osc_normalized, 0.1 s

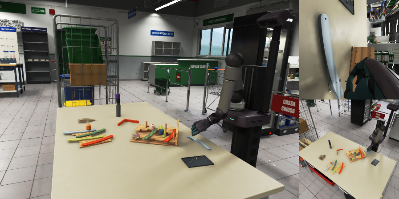R 396 3 37, 21 -64 -74, 95 31 0, 0, tips 17 41 106, 19 54 108, 6 45 65, -10 42 58, -21 41 53. Base. Camera 1203 1105 573, -38 -90 -22, -92 39 3

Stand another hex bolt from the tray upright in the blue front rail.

[-0.008, -0.007, -0.024, -0.010, 0.003, -0.023, 1.00, 0.000, 0.000, 0.000, 0.000, 0.000, 0.000, 0.000, 0.000, 0.000, 0.000, 0.000, 0.000, 0.000, 0.000, 0.000, 0.000, 0.000, 0.000]
